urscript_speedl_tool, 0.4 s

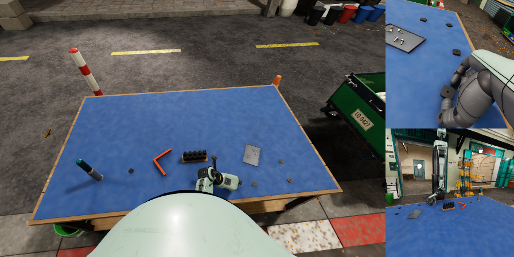R 213 966 357, 10 94 32, 95 0 -31, 22, tips 22 28 129, 22 85 131, 8 52 90, -14 49 80. Base. Camera 968, 0 79 61, 100 0 0

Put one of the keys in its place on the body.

speedl(in_tool([-0.001, 0.003, 0.004, 0.00, 0.00, 0.00]), a=5)
rq_move(207)
set_thumb([0.000, 0.000, 0.000])
set_index([0.000, 0.000, 0.000])
set_middle([0.000, 0.000, 0.000])
set_ring([0.000, 0.000, 0.000])
set_base([0.000, 0.000, 0.000])
